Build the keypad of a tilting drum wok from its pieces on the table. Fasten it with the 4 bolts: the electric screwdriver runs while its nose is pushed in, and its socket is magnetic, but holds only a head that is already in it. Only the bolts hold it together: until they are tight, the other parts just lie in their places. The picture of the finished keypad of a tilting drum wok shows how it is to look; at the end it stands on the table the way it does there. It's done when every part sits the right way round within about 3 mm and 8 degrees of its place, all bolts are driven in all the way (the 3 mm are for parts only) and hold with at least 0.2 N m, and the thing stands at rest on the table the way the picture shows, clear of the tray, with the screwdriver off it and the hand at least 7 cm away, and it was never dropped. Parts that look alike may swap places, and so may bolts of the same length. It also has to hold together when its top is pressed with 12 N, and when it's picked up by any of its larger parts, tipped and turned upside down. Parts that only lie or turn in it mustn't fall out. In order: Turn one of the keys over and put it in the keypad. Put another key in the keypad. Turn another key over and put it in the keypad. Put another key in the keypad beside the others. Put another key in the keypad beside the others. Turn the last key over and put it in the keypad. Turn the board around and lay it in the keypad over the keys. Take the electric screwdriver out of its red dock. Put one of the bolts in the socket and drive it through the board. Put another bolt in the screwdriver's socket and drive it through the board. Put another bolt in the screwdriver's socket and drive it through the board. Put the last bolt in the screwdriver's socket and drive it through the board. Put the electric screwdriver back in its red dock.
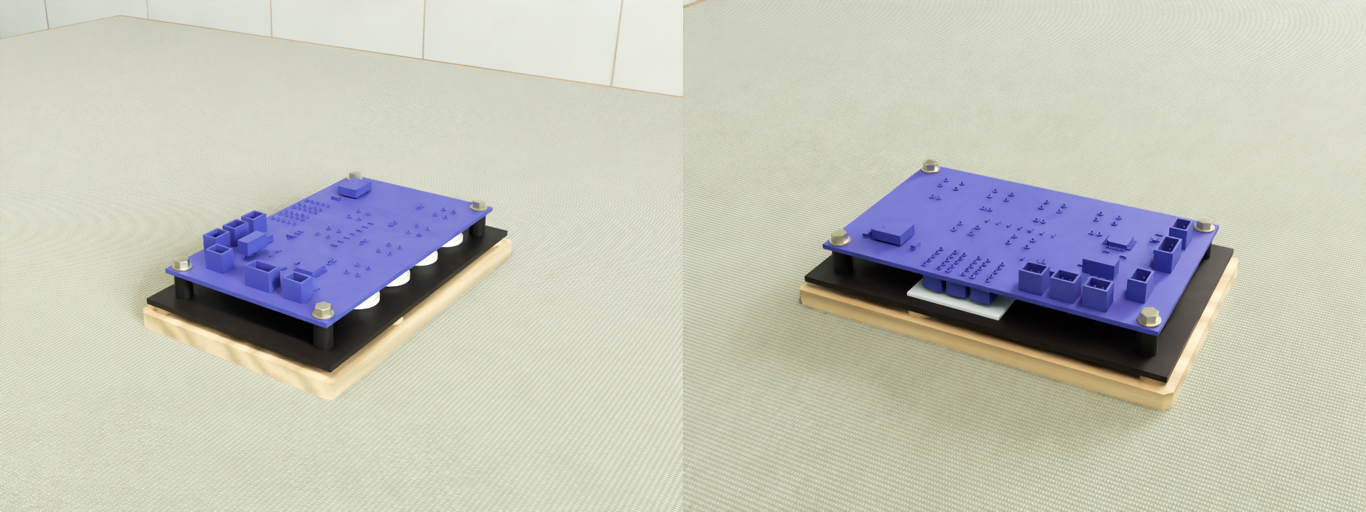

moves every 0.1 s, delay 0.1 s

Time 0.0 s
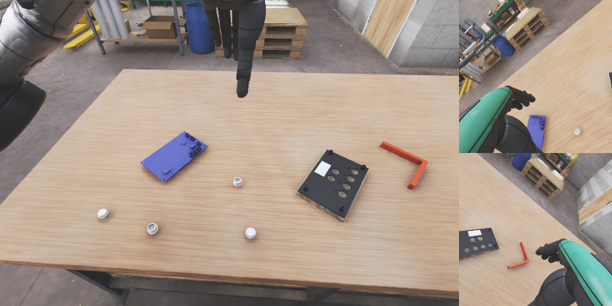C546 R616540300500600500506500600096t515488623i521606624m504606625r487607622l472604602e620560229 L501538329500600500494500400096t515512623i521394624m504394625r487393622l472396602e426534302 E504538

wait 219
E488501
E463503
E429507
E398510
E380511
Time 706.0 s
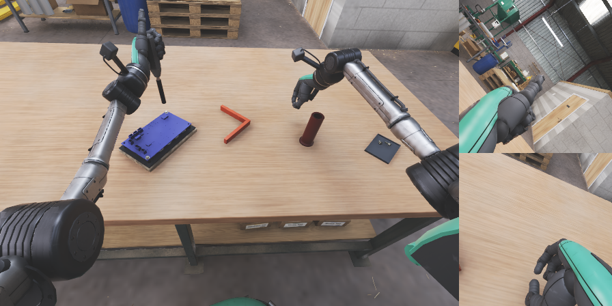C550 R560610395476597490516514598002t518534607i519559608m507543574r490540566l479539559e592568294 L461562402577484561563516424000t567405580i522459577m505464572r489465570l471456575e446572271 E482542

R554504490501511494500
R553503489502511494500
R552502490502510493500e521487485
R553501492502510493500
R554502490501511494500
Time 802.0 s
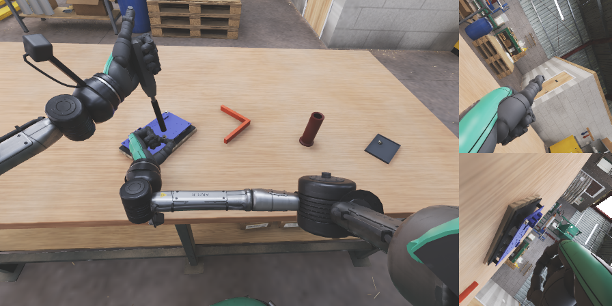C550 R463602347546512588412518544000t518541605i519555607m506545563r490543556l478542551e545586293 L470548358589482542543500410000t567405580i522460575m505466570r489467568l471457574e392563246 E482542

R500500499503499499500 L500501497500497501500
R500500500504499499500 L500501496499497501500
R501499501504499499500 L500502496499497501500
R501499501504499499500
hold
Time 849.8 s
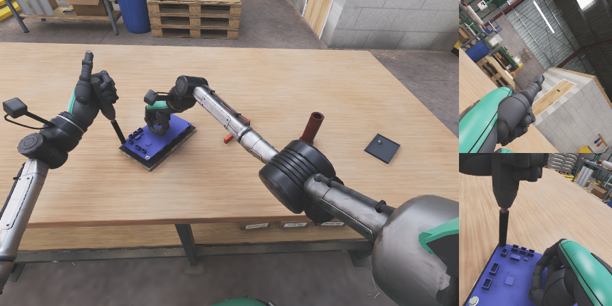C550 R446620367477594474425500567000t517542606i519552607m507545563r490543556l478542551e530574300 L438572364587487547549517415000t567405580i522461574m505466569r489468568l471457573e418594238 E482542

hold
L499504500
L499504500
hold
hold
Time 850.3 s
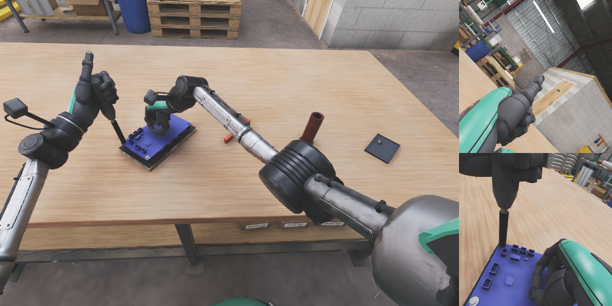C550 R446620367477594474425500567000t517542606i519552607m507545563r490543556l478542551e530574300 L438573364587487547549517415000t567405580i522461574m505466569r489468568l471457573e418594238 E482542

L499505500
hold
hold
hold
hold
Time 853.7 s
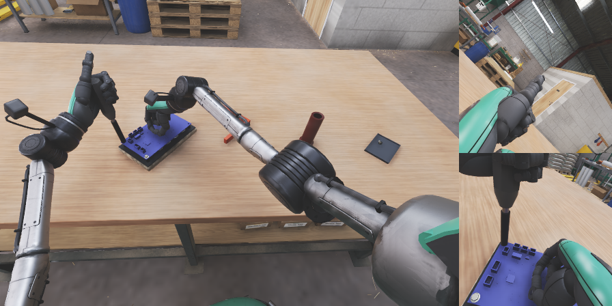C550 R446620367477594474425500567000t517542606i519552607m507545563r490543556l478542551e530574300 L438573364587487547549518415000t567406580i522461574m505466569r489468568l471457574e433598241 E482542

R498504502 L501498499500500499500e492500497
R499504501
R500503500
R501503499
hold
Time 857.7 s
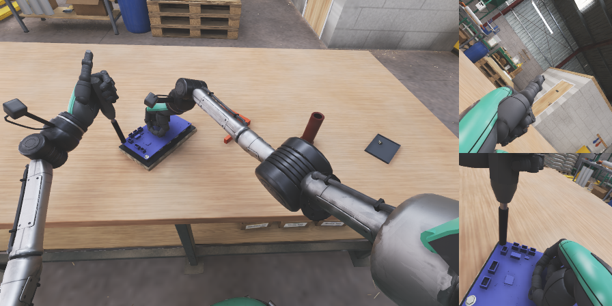C550 R445622368477594475425500567000t517542606i519552607m507545563r490543556l478542551e528573300 L438572363587486547549518415000t567406580i521461574m505466569r489468567l471457574e430597240 E482542

L501496500
L500499500e492499497
hold
hold
L500499500
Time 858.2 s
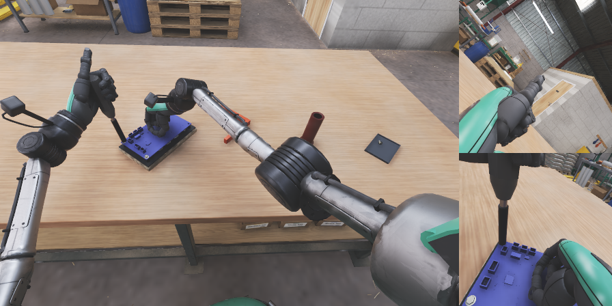C550 R445622368477594475425500567000t517542606i519552607m507545563r490543556l478542551e528573300 L438571363587486547549518415000t567406580i522461574m505466569r489468567l471457574e427597240 E482542

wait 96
Rt503516489i503485490
R501502499t504518488i504484489 L500498500
R501500499 L500495500e492498498
R503494501 L500489500e485496498
R506487503t504518487 L500483500
R512477505i504483488 L499481500
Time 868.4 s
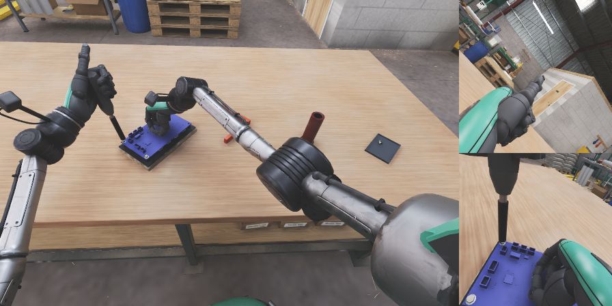C550 R446621368477594474426500567000t517543606i519552607m507545563r490543556l478542551e529573300 L438568363587486547549517415000t567406580i522461574m505466569r489468567l471457574e424596239 E482542

R519470507500501500500t504517488i504484489m500501499r500500499l500501499 L500482499
R525465508499504499500t503516489i503485490 L500487499
R529462507499506498500t504517488i504484489
R531459504499508497500t503513491i503488492m500500502r500499502l500499501e528496509 L500498500
R531457501499509496500t502505496i501495497m500498507r500499503l501499503e531492511
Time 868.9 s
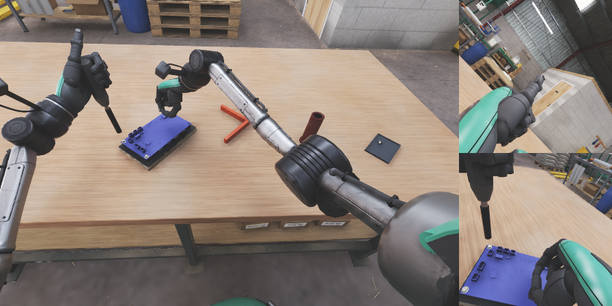C550 R458604372477594476430501572000t517543606i519552607m507546562r490543555l478543550e537574302 L438562363587486547549518415000t567406580i522461574m505466569r489468567l471457574e421594239 E482542

R532454499498510496500t501495500i500504500m500500508r500499506l501497507
R532453498498510496500t501497500i500503500m500499506r500498508l501498504
R532452499498510496500t500494501i499506501l500499503
R533454500498510496500t500497501i499503501m500499505r500499504l500500502
R535455499498511496500t500496500i499504500m500500502r500500502
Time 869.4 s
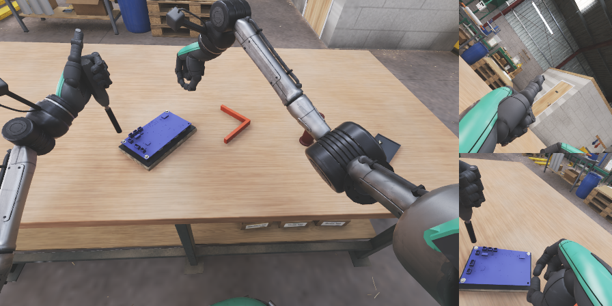C550 R475580372479595478445507583000t517538606i519556608m507544570r490540564l478540556e550570307 L438562363587486547549518415000t567406580i522461574m505466569r489468567l471457574e421594239 E482542

R536457497499511496500t500498500i500502500m499500502
R538463497499512496500t500498500i500502500m499500501l500500502
R541472496498514495500
R546483497498516495500m500500501
R550494499499517495500
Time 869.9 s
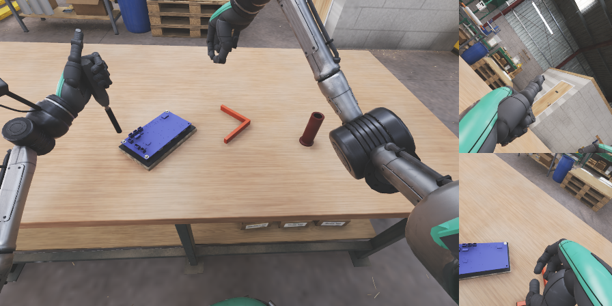C550 R495562371481596481466512593002t517535607i519559608m506544574r490540566l478540559e559564309 L438562363587486547549518415000t567406580i522461574m505466569r489468567l471457574e421594239 E482542

R554501499499518494500
R556505498498518494500e533501491
R555504499498518495500
R554504499499518495500e533496489
R553503500499519494500e535490489 L500499500
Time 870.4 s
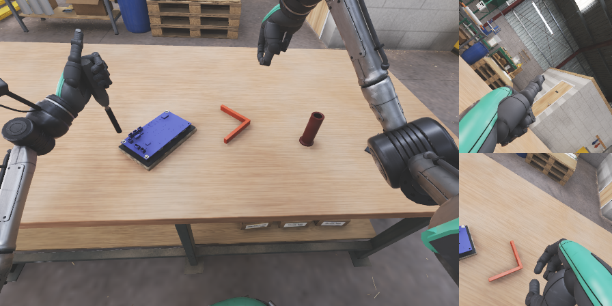C550 R523563371484598485499515599002t517534607i518559608m506544574r490540566l478540559e575565305 L438562363587486547549518415000t567406580i522461574m505466569r489468567l471457574e421594239 E482542

R554502500499519494500e536486488
R554500500499519495500e535484487
R553498498500518495500e534482485
R553499498500518496500e532482484
R553500498500519496500
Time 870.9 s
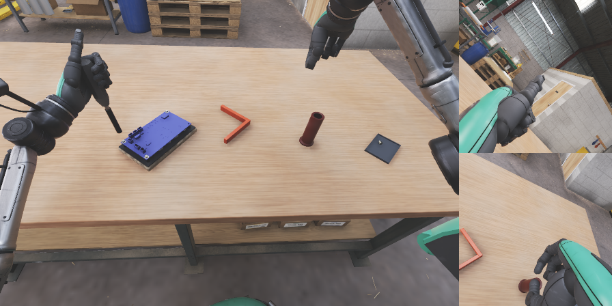C550 R551564371489599489534514593002t517534607i518559608m506544574r490540566l478540559e594558298 L438562364587486547549518415000t567406580i522461574m505466569r489468567l471457574e421594239 E482542

R554502499500519496500
R555503500500519496500
R556504500500519496500
R556503500501519496500e517488485
R553505500501518496500
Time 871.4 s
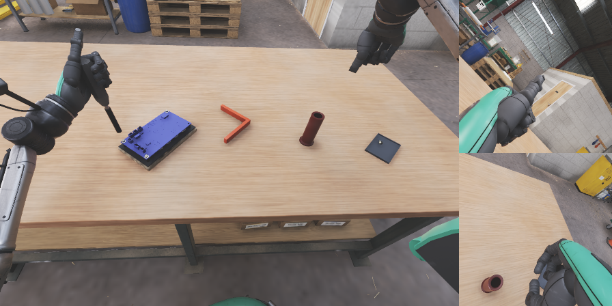C550 R580565371492599493565511576002t517534607i518559608m506544574r490540566l478540559e606552290 L438562363587486547549518415000t567406580i522461574m505466569r489468567l471457574e421594239 E482542

R549510499501517496500
R543521498501515497500
R537532497501513497500
R533540497501512498500
R532544497501511498500
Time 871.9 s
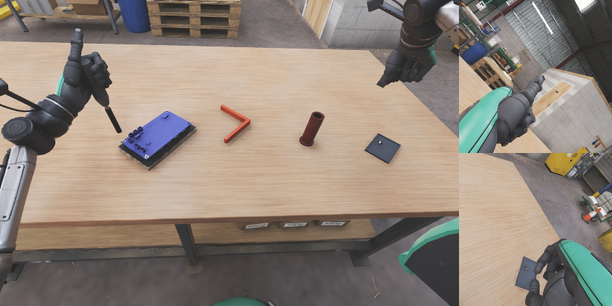C550 R604576371496600496583506555002t517534607i518559608m506544574r490540566l478540559e613548282 L438562363587486547549517415000t567406580i522461574m505466569r489468567l471457574e421594239 E482542

R532545499501511498500
R531545500501511498500
R531544501501511498500
R531545501501510498500
R529545500501510498500
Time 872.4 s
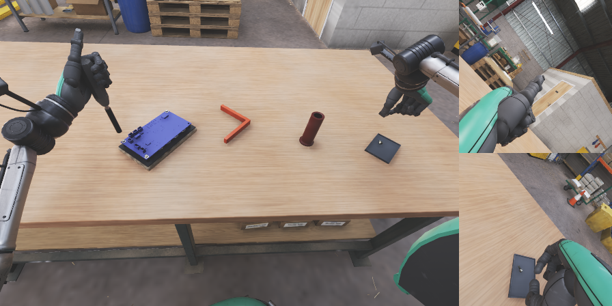C550 R620600371498600498593503537002t517534607i518559608m506544574r490540566l478540559e615551278 L438562363587486547549517415000t567405580i522461574m505466569r489468567l471457574e421594239 E482542

R527545500502510499500
R523541500502509499500
R519536499501506498500
R511527499501503499500
R505519499501502499500
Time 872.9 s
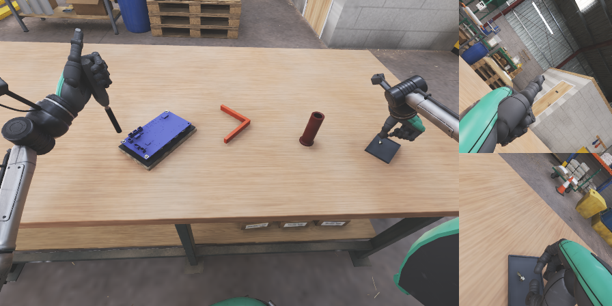C550 R633622371499600499597501523002t517534607i518559608m506544574r490540566l478540559e610560280 L438562363587486547549517415000t567405580i522461574m505466569r489468567l471457574e420594239 E482542

R502510500
R500504500500500500500
R500501500
hold
hold
hold
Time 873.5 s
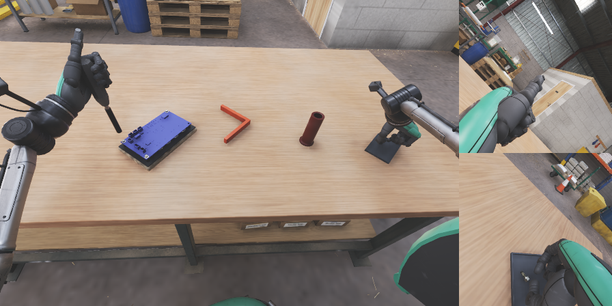C550 R634626371499600500597501522002t517534607i518559608m506544574r490540566l478540559e608563280 L438562363587486547549517415000t567405580i522461574m505466569r489468567l471457574e421594239 E482542

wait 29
R500500501
R499502503
R499504507
R500506509
R500508507
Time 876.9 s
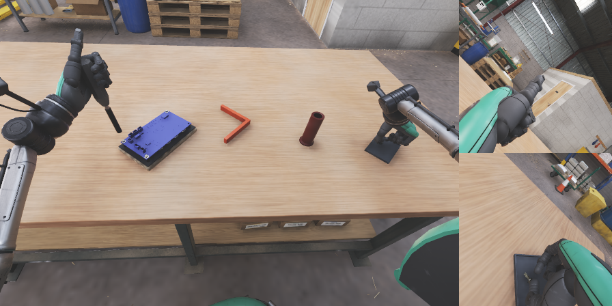C550 R634627373499600500597501522002t517534607i518559608m506544574r490540566l478540559e607564282 L438562364587486547549517415000t567405580i522461574m505466569r489468567l471457574e421594240 E482542

R500508504
R500508501
R501506500
R500504499
hold
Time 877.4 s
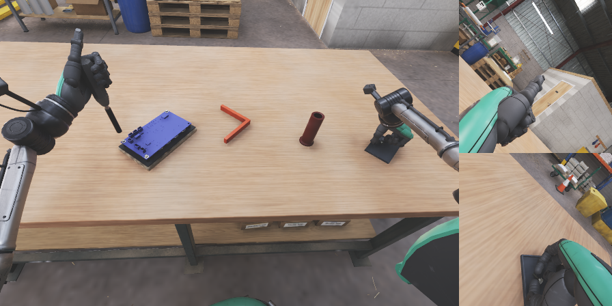C550 R634631375500600500598500522002t517534607i519559607m506544574r490540566l478540559e603566285 L438562363587486547549518415000t567405580i522461574m505466569r489468567l471457574e421594240 E482542

hold
hold
Ri499501501
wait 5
Rt500499500
Rt500501500i500499501
R500503499t500503498i500497499
Rt501508496i501494497m500500497r500500497l501500498
Rt501511494i502490495
Rt501509496m500500497r500500497l501501497
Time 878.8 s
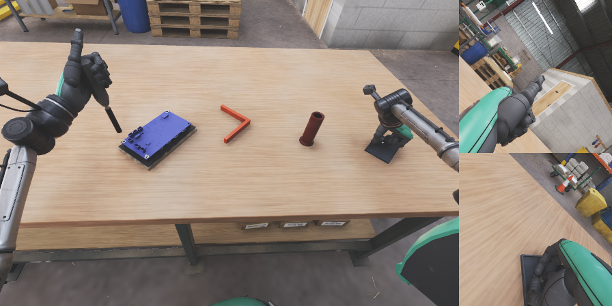C550 R634631375500600500597500522000t518539604i519556605m506544572r490540564l479540558e604566285 L438562364587486547549518415000t567405580i522461574m505466569r489468567l471457574e421594240 E482542

Rm500500497r500500497
Rt501508497i501492497m500500497l500500498
R499502499t501509496i501491496m500500497r500500497l500500498
Rt501510495i502490495m500500497r500500497l500500498
Rt501511494i502489494m500500497l500501498
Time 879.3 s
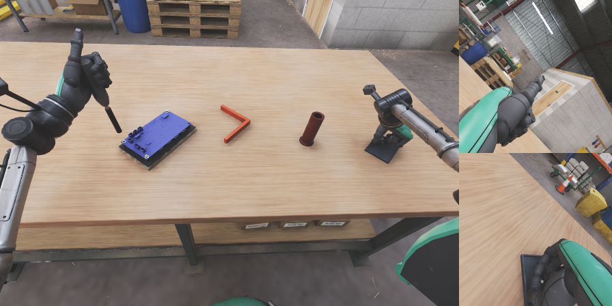C550 R634631375500600500597500522000t518540605i519555606m506544568r490540560l479540555e604566285 L438562364587486547549518415000t567405580i522461574m505466569r489468567l471457574e421594240 E482542

Ri502488494m500500497r500501498l500501498
Rt501512493i502488493r500501498l500501498
Ri501487493m500501498l500501498
Rt502513492m500501498r500501498
hold
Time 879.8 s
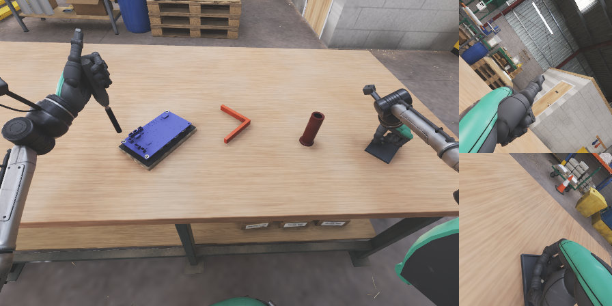C550 R634631375500600500597500522000t517540605i520555606m506544564r490541557l478542552e604566285 L438562364587486547549517415000t567405580i522461574m505466569r489468567l471457574e421594240 E482542

Rr500501499e492512499
Rr499502499
R500503499
hold
R500502499
R501500499
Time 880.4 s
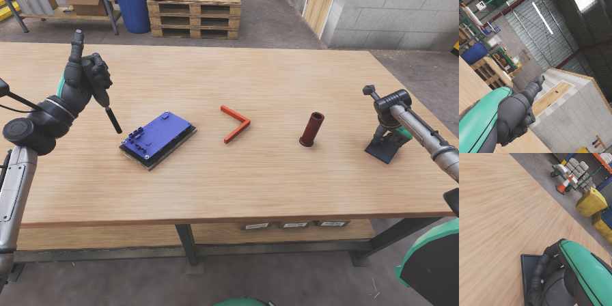C550 R634631375500600500597500522000t517540605i519554607m506545563r490543556l478542551e602569284 L438562364587486547549517415000t567405580i522461574m505466569r489468567l471457574e421594240 E482542

R501497499
R500492500
R500487500i502488492
R500486500
R500490499
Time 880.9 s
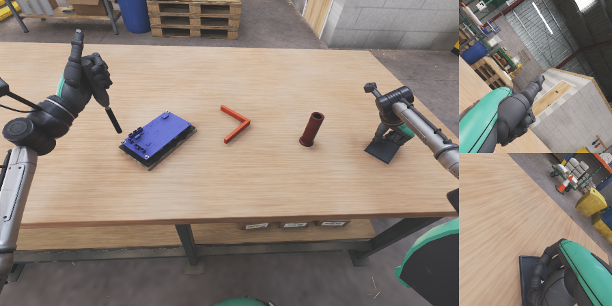C550 R633628375500600500597500522000t518540605i519554607m506545563r490543556l478542551e602568284 L438562364587486547549517415000t567405580i522461574m505466569r489468567l471457574e421594239 E482542

hold
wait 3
R500499499
hold
hold
hold
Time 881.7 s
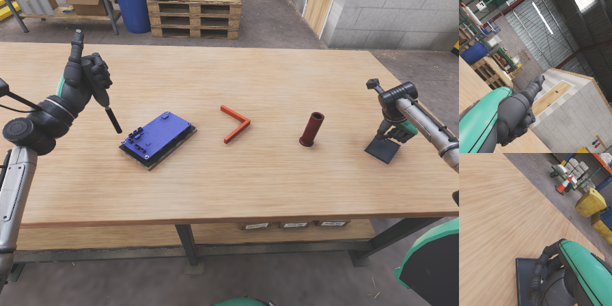C550 R634626375500600500597500522000t518540605i520554607m506545563r490543556l478542551e603568283 L438562364587486547549517415000t567405580i522461574m505466569r489468567l471457574e421594240 E482542

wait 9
Rt503513492
hold
hold
hold
hold
hold
Ri502488491
hold
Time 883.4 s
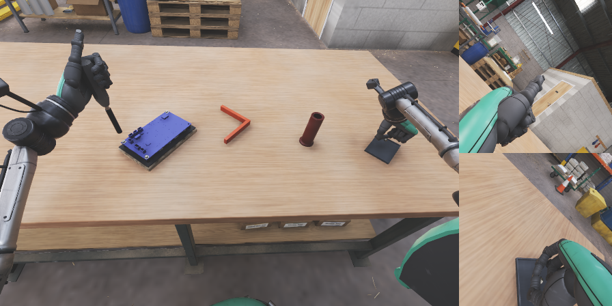C550 R634626375500600500597500522000t518540605i520554607m506545563r490543556l478542551e603568283 L438562364587486547549517415000t567405580i522461574m505466569r489468567l471457574e421594240 E482542

hold
Ri503488492
hold
hold
hold
Rt502513492
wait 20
Ri503488491
hold
hold
hold
hold
hold
hold
hold
hold
Rt501513492
hold
hold
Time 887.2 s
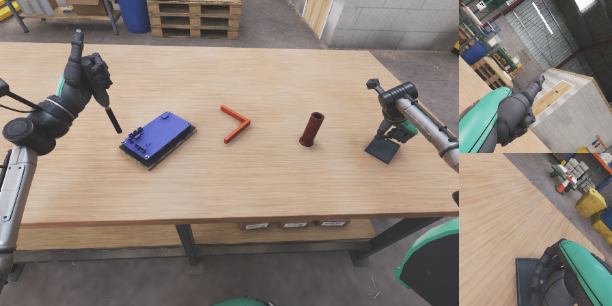C550 R634626375500600500597500522000t518540605i519554607m506545563r490543556l478542551e603568283 L438562364587486547549517415000t567405580i522461574m505466569r489468567l471457574e421594240 E482542

hold
hold
hold
hold
hold
hold
hold
hold
hold
hold
hold
hold
hold
hold
hold
hold
hold
hold
hold
hold
Rt501512493
hold
hold
hold
hold
hold
hold
Ri503487491
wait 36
Ri503487490
hold
hold
hold
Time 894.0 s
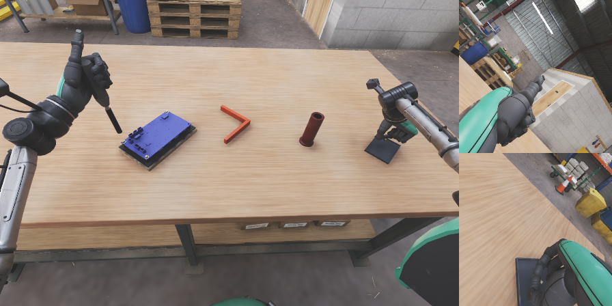C550 R634626375500600500597500522000t518540605i519554607m506545563r490543556l478542551e603568283 L438562364587486547549517415000t567405580i522461574m505466569r489468567l471457574e421594240 E482542

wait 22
Rt500512493
hold
hold
Rt501512493
hold
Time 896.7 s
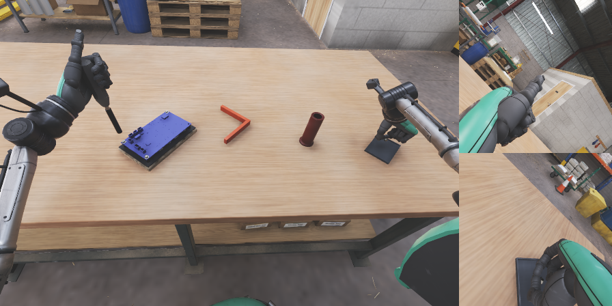C550 R634626375500600500597500522000t518540605i519554607m506545563r490543556l478542551e603568283 L438562364587486547549517415000t567405580i522461574m505466569r489468567l471457574e421594240 E482542

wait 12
R500499500
R500498500
R500496499
R500494498
R499491498500499499500
R497488499501498499500
R494485499501497499500
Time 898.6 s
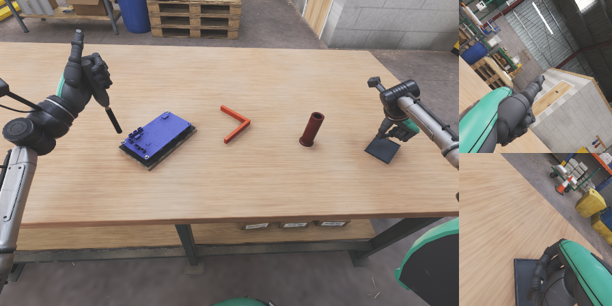C550 R633624374500600500597500523000t518540605i519554607m506545563r490543556l478542551e604567283 L438562364587486547549517415000t567405580i522461574m505466569r489468567l471457574e421594240 E482542

R490483499502496499500
R486482497503494498500
R482482495503493497500
R479482495504491496500
R475484495504490496500
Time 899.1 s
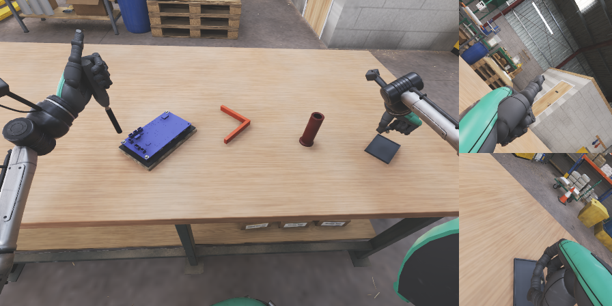C550 R627615373504600505595495531000t518540605i519554607m506545563r490543556l478542551e610564277 L438562364587486547549518415000t567405580i522461574m505466569r489468567l471457574e421594240 E482542

R473485495504489496500
R474485495505489496500e513484488
R474486495505488496500
R473487495505488496500
R473487496505489496500
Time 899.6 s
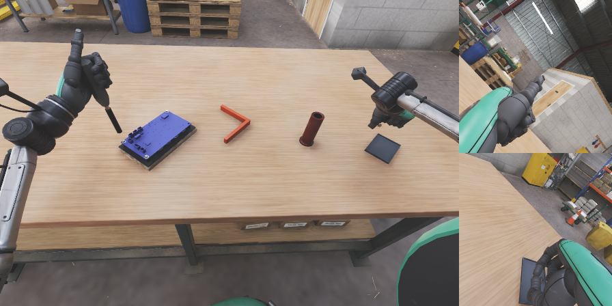C550 R614607371510598515586484548000t518540605i519554607m506545563r490543556l478542551e616557271 L438562364587486547549517415000t567405580i522461574m505466569r489468567l471457574e421594240 E482542

R475487496504489495500
R475488495504489495500
R475489494504489495500
R474490493504489494500e503492496
R473491493504489493500
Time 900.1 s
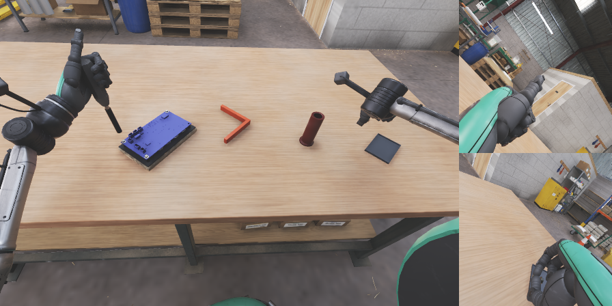C550 R601600369515596525573472563000t518540605i519554607m506545563r490543556l478542551e619553267 L438562364587486547549518415000t567405580i522461574m505466569r489468567l471457574e421594240 E482542

R472492494503490493500
R473494494503490493500
R473495496503490493500e500494505
R473497495503490492500
R473496495503490492500
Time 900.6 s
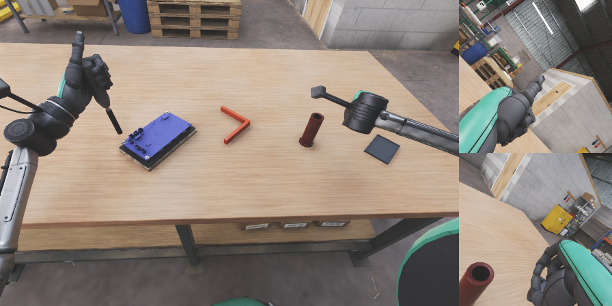C550 R587597367522591534555459573000t518540605i519554607m506545563r490543556l478542551e619550269 L438563364587486547549517415000t567405580i522461574m505466569r489468567l471457574e421594240 E482542

R474496494503490492500
R474495494503490492500
R473494494503489492500
R472494494503489492500
R473495495503490492500
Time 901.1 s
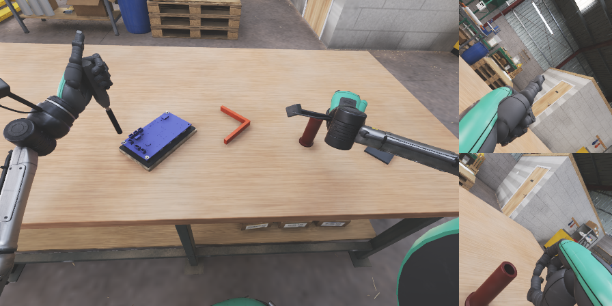C550 R573594364528585544534448579000t518540605i519554607m506545563r490543556l478542551e617555270 L438562364587486547549518415000t567405580i522461574m505466569r489468567l471457574e421594240 E482542

R473495496503490492500
R472495495503490492500
R472496494503490492500
R472496493503490492500
R472497494503490492500
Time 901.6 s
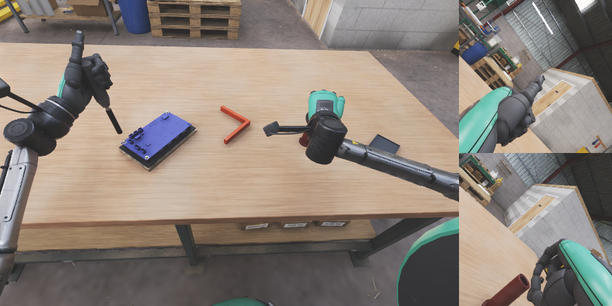C550 R558592362532578554511441580000t518540605i519554607m506545563r490543556l478542551e614563271 L438562364587486547549517415000t567405580i522461574m505466569r489468567l471457574e421594240 E482542

R473497496503491491500
R473498496502491490500
R474499495502492490500e490512507
R474499494502492490500
R474498493502493490500
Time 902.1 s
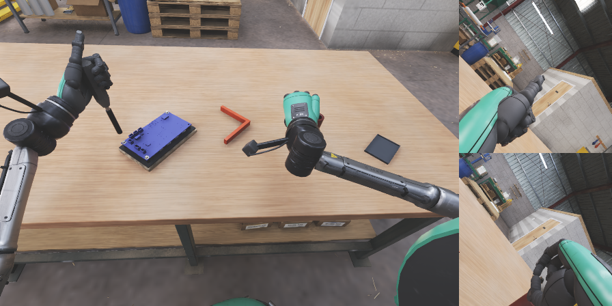C550 R544590359535570562488437577000t518540605i519554607m506545563r490543556l478542551e608571274 L438562364587486547549517415000t567405580i522461574m505466569r489468567l471457574e421595240 E482542

R473497494501493489500
R473498496501493489500
R473498496501493489500
R473499495501494489500
R473499495502494488500
